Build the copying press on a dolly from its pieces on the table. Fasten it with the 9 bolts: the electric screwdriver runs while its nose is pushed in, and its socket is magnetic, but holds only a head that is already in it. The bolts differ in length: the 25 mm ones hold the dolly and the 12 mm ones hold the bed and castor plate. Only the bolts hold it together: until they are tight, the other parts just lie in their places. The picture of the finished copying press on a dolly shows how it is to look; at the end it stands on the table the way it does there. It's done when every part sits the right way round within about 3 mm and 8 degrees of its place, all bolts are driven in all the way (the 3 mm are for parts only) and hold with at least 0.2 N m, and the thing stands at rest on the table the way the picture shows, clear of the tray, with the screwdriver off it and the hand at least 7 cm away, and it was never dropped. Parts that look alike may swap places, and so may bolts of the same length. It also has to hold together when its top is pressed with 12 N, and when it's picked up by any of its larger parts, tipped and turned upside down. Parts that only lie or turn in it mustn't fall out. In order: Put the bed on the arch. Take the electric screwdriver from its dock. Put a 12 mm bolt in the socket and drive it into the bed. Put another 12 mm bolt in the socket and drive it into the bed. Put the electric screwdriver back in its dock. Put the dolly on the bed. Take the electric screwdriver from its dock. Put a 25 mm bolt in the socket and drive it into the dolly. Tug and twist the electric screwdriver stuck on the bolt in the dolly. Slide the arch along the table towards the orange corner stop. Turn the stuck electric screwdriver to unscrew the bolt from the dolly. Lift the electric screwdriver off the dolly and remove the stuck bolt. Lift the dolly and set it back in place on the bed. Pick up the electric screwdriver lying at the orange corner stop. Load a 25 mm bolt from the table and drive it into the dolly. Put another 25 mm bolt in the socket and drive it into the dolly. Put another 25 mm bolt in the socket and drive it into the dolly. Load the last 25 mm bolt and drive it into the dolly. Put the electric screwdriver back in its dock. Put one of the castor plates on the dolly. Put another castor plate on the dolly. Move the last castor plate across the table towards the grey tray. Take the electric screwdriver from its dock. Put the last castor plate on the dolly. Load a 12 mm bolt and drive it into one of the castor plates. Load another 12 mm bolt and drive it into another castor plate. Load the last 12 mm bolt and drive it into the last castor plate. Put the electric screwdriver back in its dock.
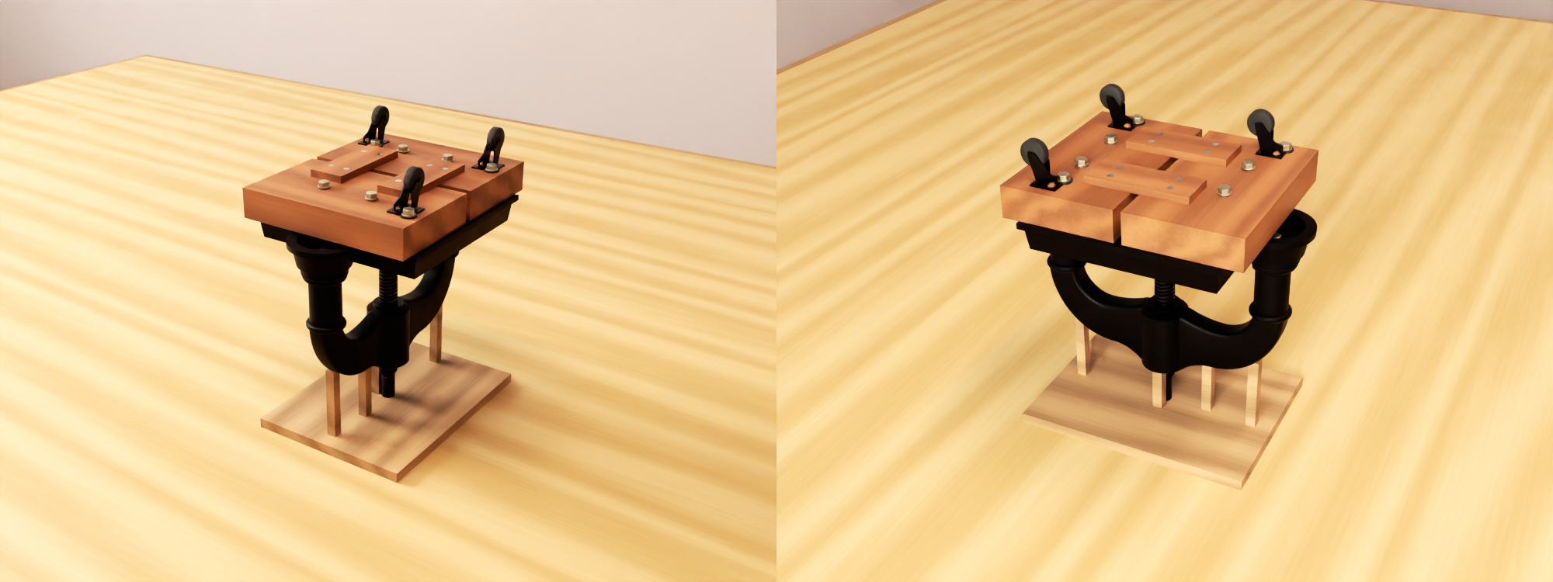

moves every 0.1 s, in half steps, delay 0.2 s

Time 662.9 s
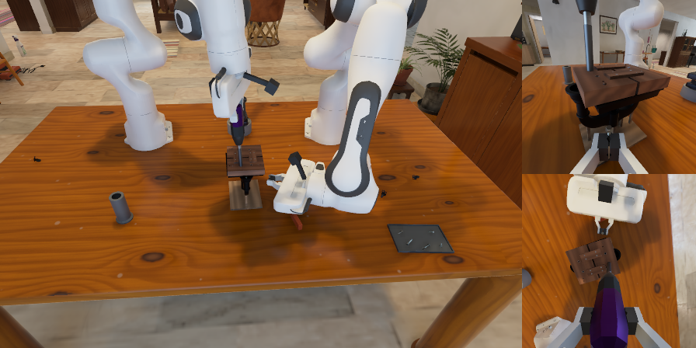C539 R487587420509600498480500402032e403498502 L508639420407506535535497594001e571529455

hold
hold
hold
hold
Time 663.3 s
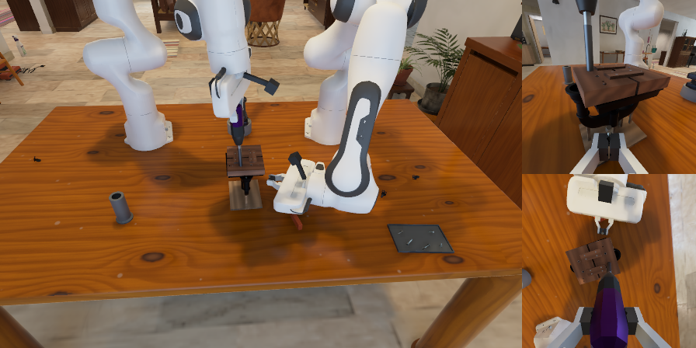C539 R487587420509600498480500402032e403498502 L508639420407506535535497594001e571529455

hold
hold
hold
hold
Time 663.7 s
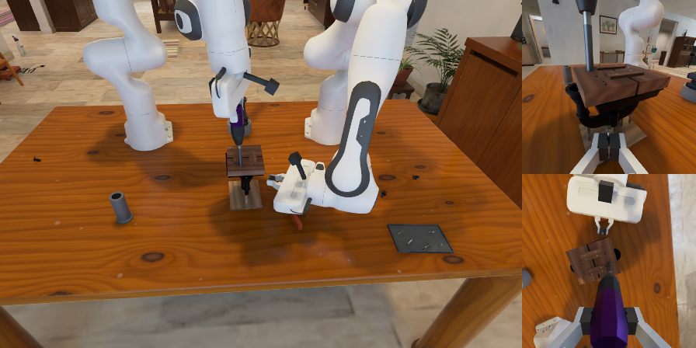C539 R487587420509600498480500402032e403498502 L508639420407506535535497594001e571529455

hold
hold
hold
hold
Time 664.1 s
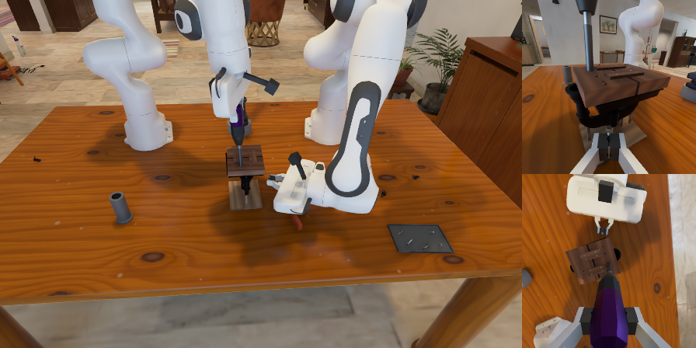C539 R487587420509600498480500402032e403498502 L508639420407506535535497594001e571529455

hold
hold
hold
hold
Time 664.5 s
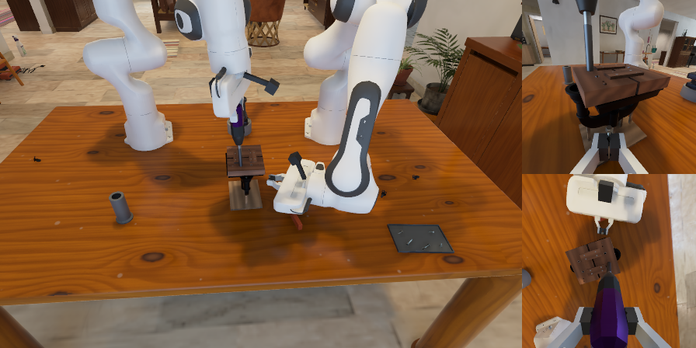C539 R487587420509600498480500402032e403498502 L508639420407506535535497594001e571529455

hold
hold
hold
hold
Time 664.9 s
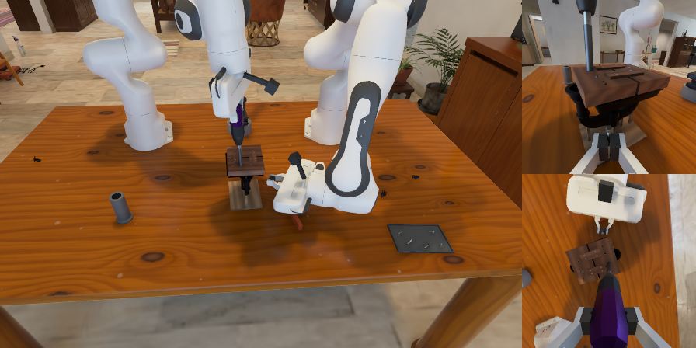C539 R487587420509600498480500402032e403498502 L508639420407506535535497594001e571529455

hold
hold
hold
hold
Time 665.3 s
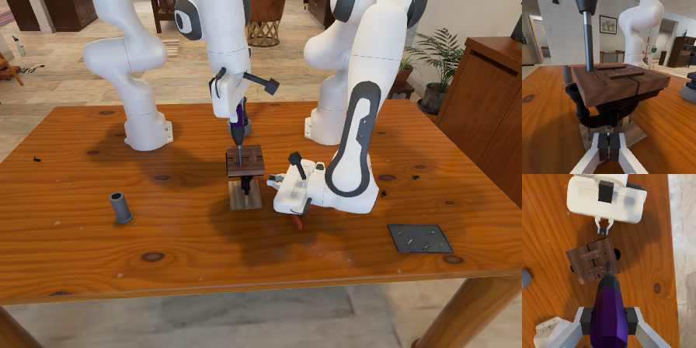C539 R487587420509600498480500402032e403498502 L508639420407506535535497594001e571529455

hold
hold
hold
hold
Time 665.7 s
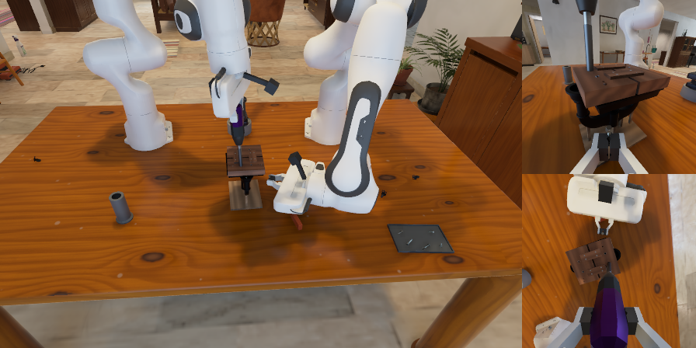C539 R487587420509600498480500402032e403498502 L508639420407506535535497594001e571529455

hold
hold
hold
hold
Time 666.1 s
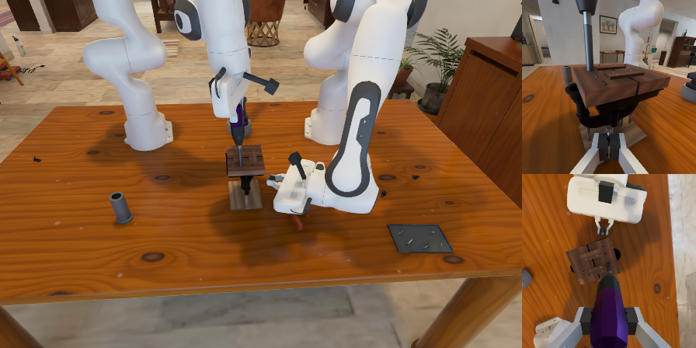C539 R487587420509600498480500402032e403498502 L508639420407506535535497594001e571529455

hold
hold
hold
hold
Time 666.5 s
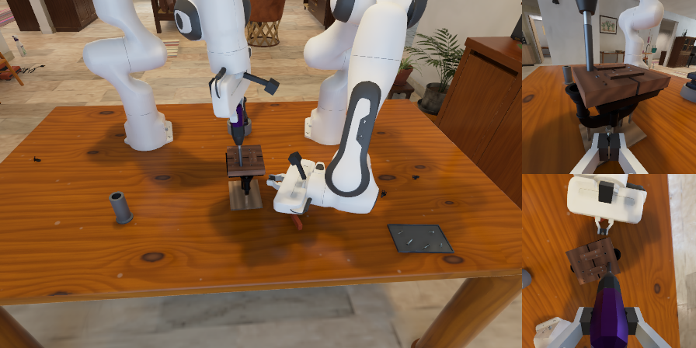C539 R487587420509600498480500402032e403498502 L508639420407506535535497594001e571529455

hold
hold
hold
hold
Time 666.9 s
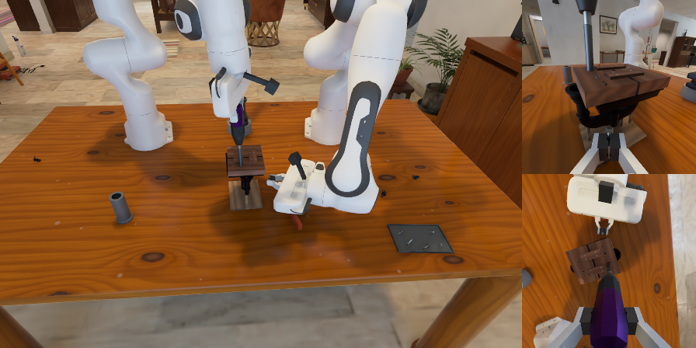C539 R487587420509600498480500402032e403498502 L508639420407506535535497594001e571529455

hold
hold
hold
hold
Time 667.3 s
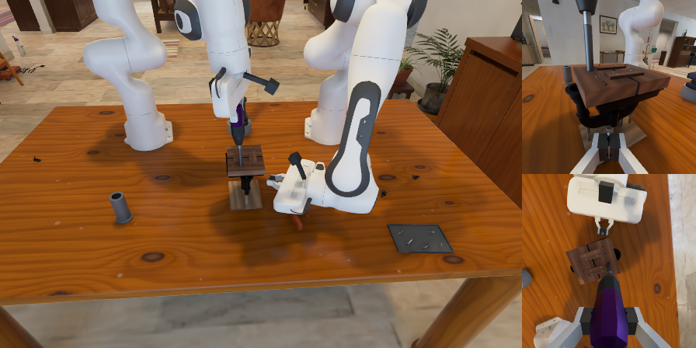C539 R487587420510600498480500402032e403498502 L508639420407506535535497594001e571529455

hold
hold
hold
hold
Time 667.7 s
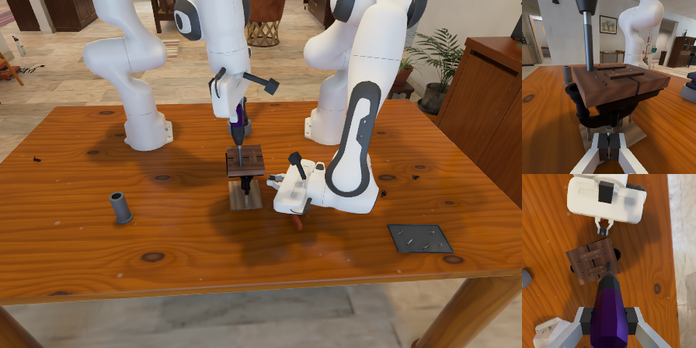C539 R487587420510600498480500402032e403498502 L508639420407506535535497594001e571529455

hold
hold
hold
hold
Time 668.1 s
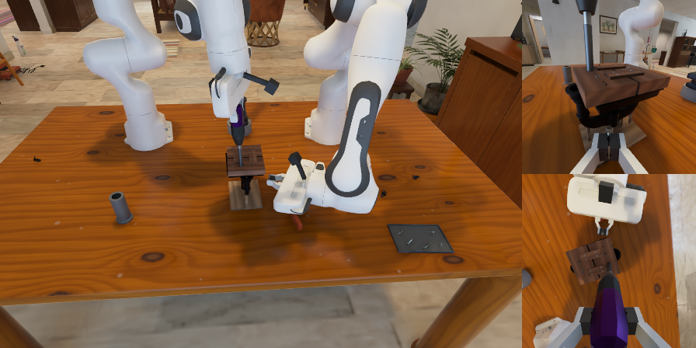C539 R487587420509600498480500402032e403498502 L508639420407506535535497594001e571529455

hold
L504496499
L507492499
L511482494
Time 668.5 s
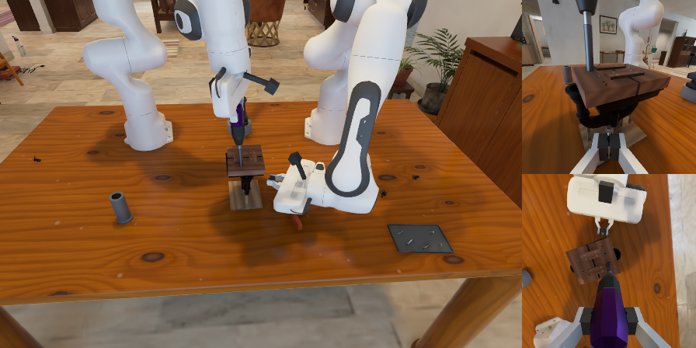C539 R487587420509600498480500402032e403498502 L508639420407506535535497594001e571529455

L514474494
L516466493497502494500
L513464496494502489500
L506460497491500483500
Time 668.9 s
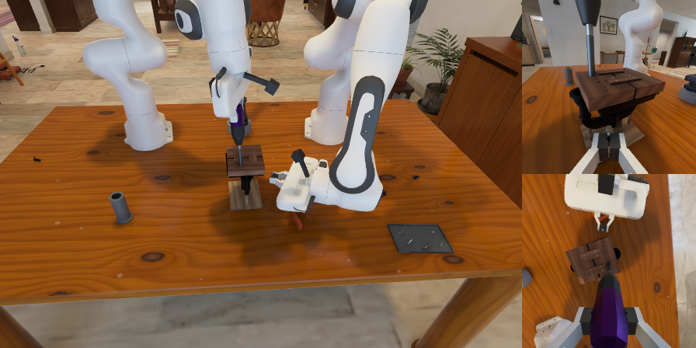C539 R487587420508600498480500402032e403498502 L511634419407506535535496594001e572525458

L503458500489500477500
L497454500487502473500
L496456499487502473500
L489464500489502477500
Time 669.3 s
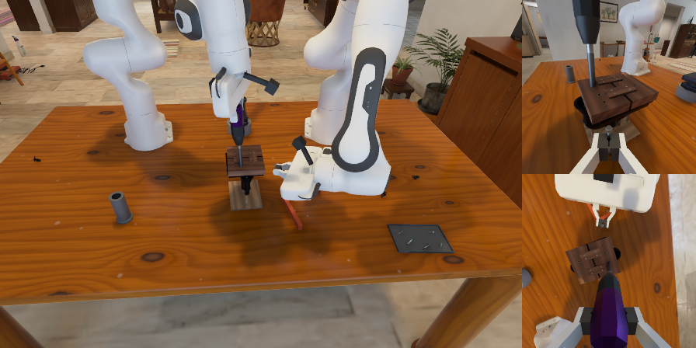C539 R487587420509600498480500402032e403498502 L512625419409522534535498594001e569514470

L482472499491500483500
L467484499493500490500
L458496500496500496500
L452504500
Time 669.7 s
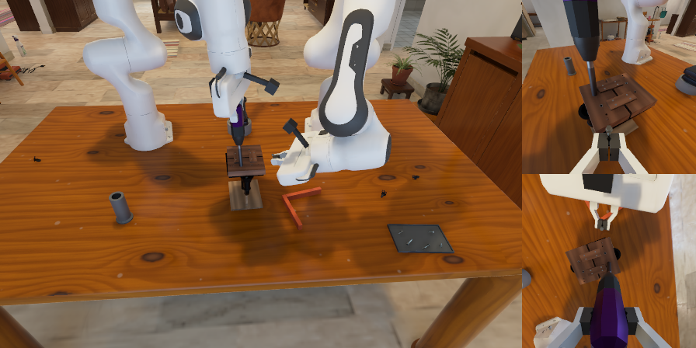C539 R487587420509600498480500402032e403498502 L510619419413536533535499594001e567509478

L452504500
L456506499
L462508496
L473510496
